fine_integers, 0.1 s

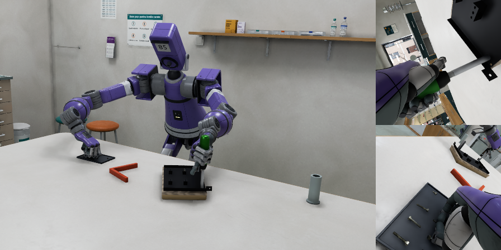R 605 -201 757, 0 0 -100, 9 100 1, 0, tips 18 41 104, 19 54 105, 7 44 67, -10 41 58. L 829 425 900, 60 73 -34, -75 66 9, 0, tips 65 -96 79, 21 -30 72, 5 -28 60, -11 -25 55. Base. Camera 2004 725 1324, -92 -31 -23, -33 94 4
60512,-20114,75676,1446,31354,77,0,1797,4053,10405,1914,5438,10531,679,4411,6672,-1003,4117,5840,82922,42485,90012,-7592,18220,6528,0,6484,-9559,7899,2121,-3041,7150,462,-2796,6013,-1077,-2506,5515,0,0,0

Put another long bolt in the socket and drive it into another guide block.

60592,-20187,75366,1446,31373,38,0,1797,4281,10323,1915,5141,10523,679,4411,6373,-1001,4195,5644,82952,42493,89229,-7586,18216,6607,0,6469,-9547,7984,2171,-3111,6609,511,-3157,5875,-1139,-2890,5054,3,-6,-1
